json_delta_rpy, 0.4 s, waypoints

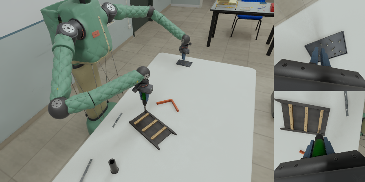R 650 -252 189, 0 -1 -100, -100 0 0, 31. L 680 593 42, 0 -1 -100, 79 -62 0, 10. Camera 1071 -1028 1011, -40 65 -65, 88 46 -8

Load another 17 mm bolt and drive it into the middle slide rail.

{"right": {"position": {"x": -0.2, "y": 0.0, "z": 0.9}, "rotation": {"roll": 0.1, "pitch": -0.1, "yaw": 0.0}, "grip": 0.00}, "left": {"position": {"x": 0.6, "y": 0.0, "z": -2.6}, "rotation": {"roll": 0.0, "pitch": -0.1, "yaw": 0.0}}}
